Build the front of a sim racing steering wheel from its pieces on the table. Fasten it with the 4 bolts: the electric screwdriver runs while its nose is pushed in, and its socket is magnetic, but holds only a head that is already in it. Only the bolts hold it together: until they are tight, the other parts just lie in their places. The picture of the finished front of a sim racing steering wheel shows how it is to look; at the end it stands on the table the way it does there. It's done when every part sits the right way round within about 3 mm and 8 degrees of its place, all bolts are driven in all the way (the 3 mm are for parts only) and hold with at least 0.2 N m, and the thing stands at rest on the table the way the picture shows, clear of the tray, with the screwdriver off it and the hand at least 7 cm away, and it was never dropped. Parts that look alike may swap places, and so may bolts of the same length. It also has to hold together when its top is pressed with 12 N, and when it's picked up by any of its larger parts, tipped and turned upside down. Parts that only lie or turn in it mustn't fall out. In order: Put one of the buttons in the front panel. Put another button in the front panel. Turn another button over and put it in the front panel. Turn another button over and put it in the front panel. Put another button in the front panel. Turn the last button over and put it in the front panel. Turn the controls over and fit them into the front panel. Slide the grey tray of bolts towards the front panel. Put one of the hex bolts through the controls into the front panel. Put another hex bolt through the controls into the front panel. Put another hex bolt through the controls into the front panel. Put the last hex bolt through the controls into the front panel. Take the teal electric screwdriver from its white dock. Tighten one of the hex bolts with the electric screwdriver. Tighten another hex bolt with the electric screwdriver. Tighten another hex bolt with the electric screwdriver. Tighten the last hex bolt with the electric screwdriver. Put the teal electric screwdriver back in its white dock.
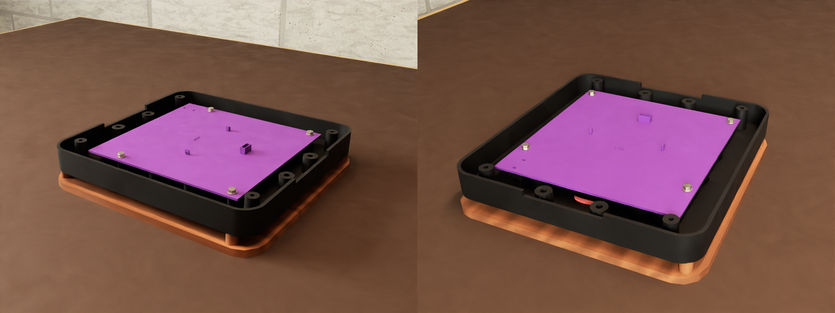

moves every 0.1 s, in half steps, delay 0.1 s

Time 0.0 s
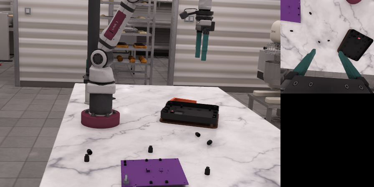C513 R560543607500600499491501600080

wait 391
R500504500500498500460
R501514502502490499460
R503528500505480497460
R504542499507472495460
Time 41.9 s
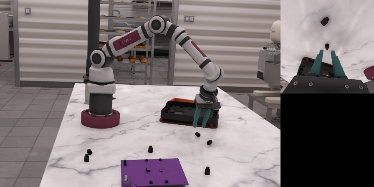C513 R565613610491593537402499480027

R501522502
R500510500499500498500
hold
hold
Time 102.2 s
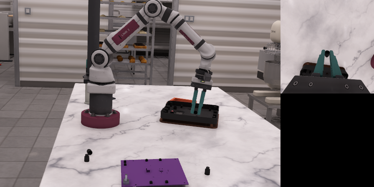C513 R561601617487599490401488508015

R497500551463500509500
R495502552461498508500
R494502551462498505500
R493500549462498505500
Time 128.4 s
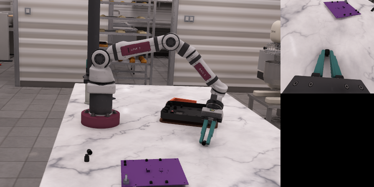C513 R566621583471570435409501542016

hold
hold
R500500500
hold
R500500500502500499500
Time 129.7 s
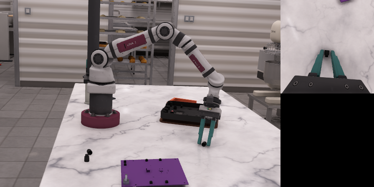C513 R566622583484592464409500541025

R500500500537500484500
R500500500537500484500
R500500500536500485500
R499500498536500485500
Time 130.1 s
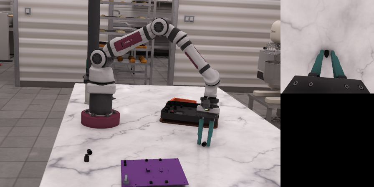C513 R566622583495599489409500541025

R500500500536500485500
R500500500535502483500
R500500500535500483500
R500500500537500484500
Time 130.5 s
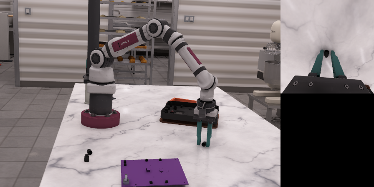C513 R566622583507599514409500542025

R500500500537500484500
R502500499536500485500
R502500499530500486500
R500502500522500489486
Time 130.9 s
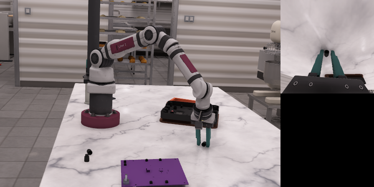C513 R566622583517590539409499542024

R497502500511500495500
R498502501503500498500
R498502501
hold
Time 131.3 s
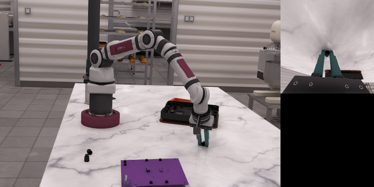C513 R566622583521586546409501541016

R500502500500500503494
hold
R500502500500500500500
hold
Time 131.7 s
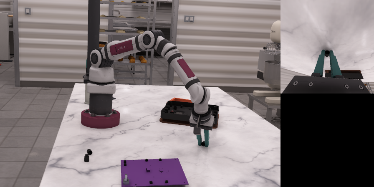C513 R566622583521586546409500541016

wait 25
R500500500
R500490500
R500478503498500501500
R498464514494500502500
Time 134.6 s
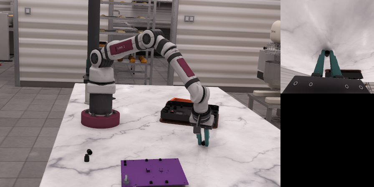C513 R566621583521586546409500542016

R495454531488498504500
R493440549481498508500
R489432564475498510500
R486438574469496512500
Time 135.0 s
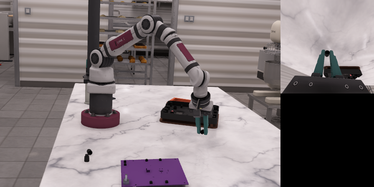C513 R565610591518592536409502541015

R485452579468496513500
R485470576469496515500
R483484573469496515500
R483494566469496512500
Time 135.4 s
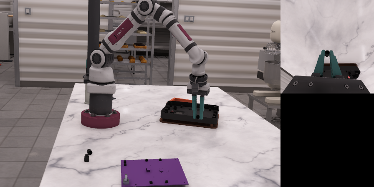C513 R562602606509599514408503539015

R482498561471496511500
R481498557471498511500
R480498558471498511500
R479500561469498512500
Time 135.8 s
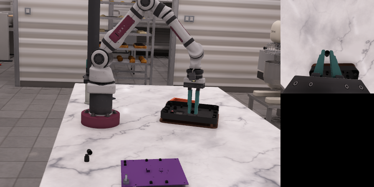C513 R558601619502600491407505536015

R479502564468496513500
R477502565465496513500
R476502563465498513500
R475500562465498513500
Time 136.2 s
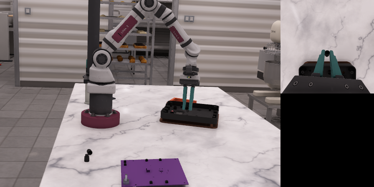C513 R554601632494594466405506532015

R473500558463498514500
R474500557463498514500
R476502556464498515500
R473506556464498515500
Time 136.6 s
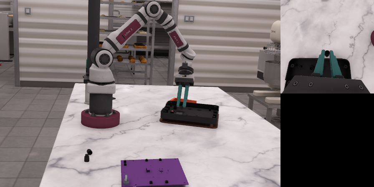C513 R549601644487581443405505529015

R473512556463498514500
R476524553465496513500
R479536549465496513500
R480542541469498512500
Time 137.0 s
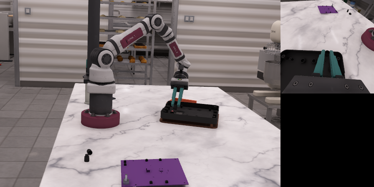C513 R544604656482561423403504526015

R485542530477500509500
R492534516489500505500
R496524505
R498512501
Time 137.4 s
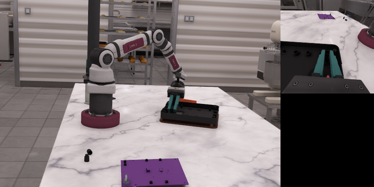C513 R541611662479548415403502525015

hold
hold
hold
hold
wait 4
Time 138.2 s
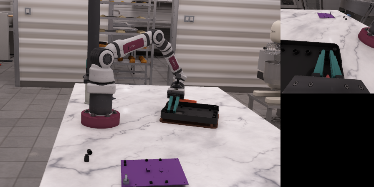C513 R541612662479549415403502525015

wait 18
R500502500503500500500
R502506499506500501500
R500506497507500500500
R499506498
R500504500
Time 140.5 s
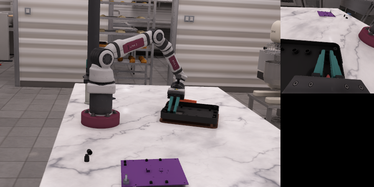C513 R541613662479551417403501525015

R500506500
hold
R500504500
R500506500
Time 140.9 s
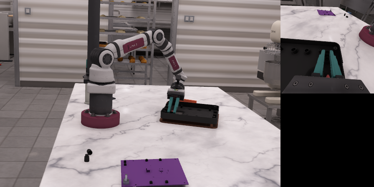C513 R541614662479552417403501525015

R500506500
R500504500
R500504500
hold
R500500500
hold
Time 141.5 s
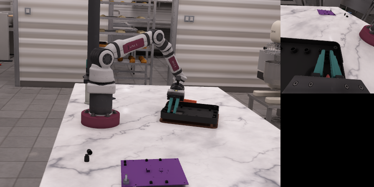C513 R541615662479552417403501525015

hold
hold
hold
hold
R500502500
hold
R500504500
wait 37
R500502500500500500514
R500502500500500500504
hold
hold
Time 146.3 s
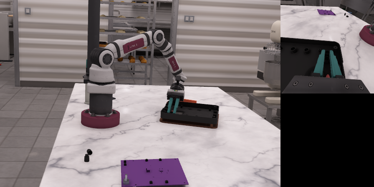C513 R541615662479552417403501525015

hold
hold
hold
R500492500
R500482500
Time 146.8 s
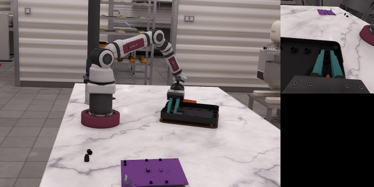C513 R541615662479552417403501525019

R500474500
R500468497500502500500
R500466483500508500500
R497462465500516500508
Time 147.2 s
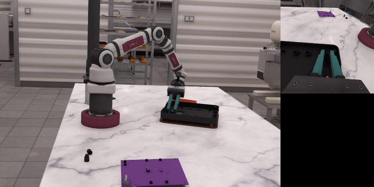C513 R541610661478552417403501526019

R495454447499526498500
R493448434499534498500
R491448425497538500500
R492454423497538500500
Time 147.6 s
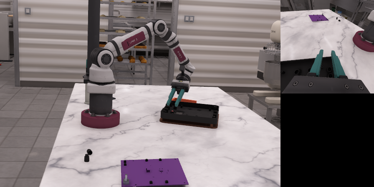C513 R540600649463553424410502544027

R489464422497538500500
R484474421500540500500
R480484423499540498500
R480492426497540500500
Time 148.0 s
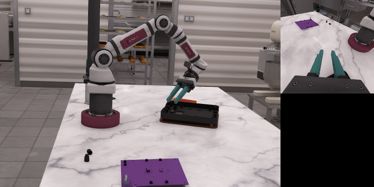C513 R537593633444554437426502568027

R478498430497538500500
R477500433499538498500
R474500435499538498500
R472498436499538498500
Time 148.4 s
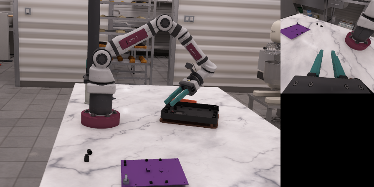C513 R532593619429554455448503586027

R468498437499538498500
R467500435499538498500
R466500434499538498500
R464498435500538500500
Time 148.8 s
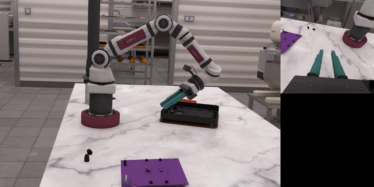C513 R525592606420555477474503597027

R462498439500538500500
R460500440499538498500
R459502441499536498500
R459502441499536498500
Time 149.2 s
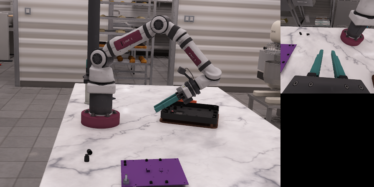C513 R517592593417556500503503600027

R455504443499538498500
R452504443499538498500
R448502444500538500500
R445500443500538500500
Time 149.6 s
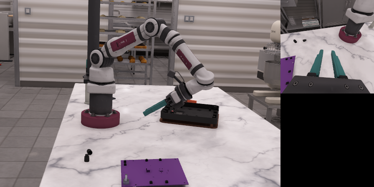C513 R507593581421557523530503595027

R444500444499538498500
R442502448499536498500
R441504451500536500500
R439506452500536500500
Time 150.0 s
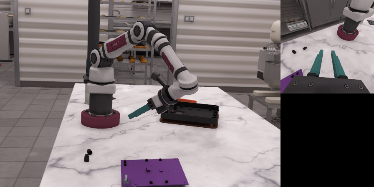C513 R495593570432558545556502583027

R437512452500536500500
R432520452499538498500
R429532455497538500500
R426546457497536500500
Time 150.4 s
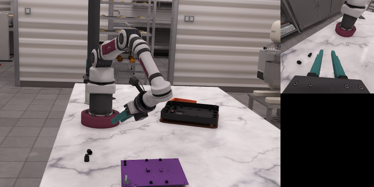C513 R481596560448558562577501564027

R426558461500534500500
R430564466500532500500
R443564474499526498500
R456558479499520498500
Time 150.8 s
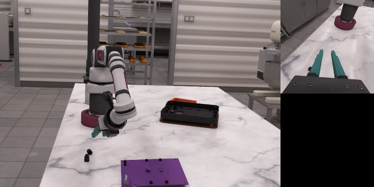C513 R467608553465558573591501542027

R474544487498512501500
R488528494498504501500
R497514495
hold
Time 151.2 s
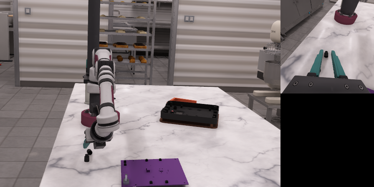C513 R462616551471559576594501535027

hold
R500500500
hold
hold
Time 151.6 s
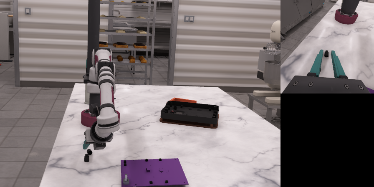C513 R462616551471559575593501536027

hold
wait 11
R500506500
R497514500
R497520500
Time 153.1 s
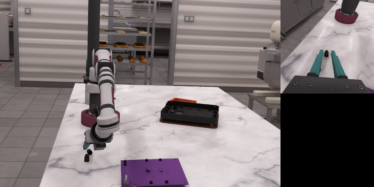C513 R462617551471559575593501536027

R498520501
R500518500
R500512500500500500483
R499506498
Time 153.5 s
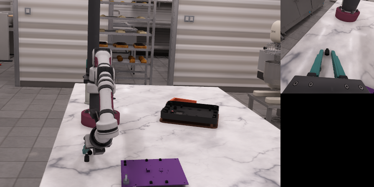C513 R461621551471559576593501536027

R499502498
hold
hold
R502500499500500500494
hold
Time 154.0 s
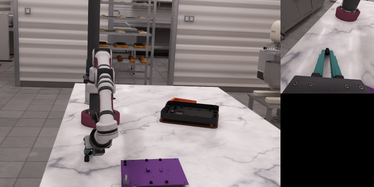C513 R461621551471559576593501536016

hold
hold
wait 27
R500492500
R500482503
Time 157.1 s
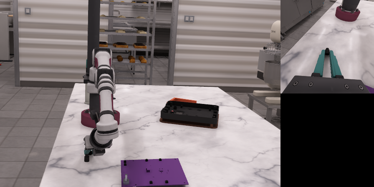C513 R461621551471559576593501536015

R506476505498498501500
R514476510497498502500
R528474515493498505500
R538466522491500509500
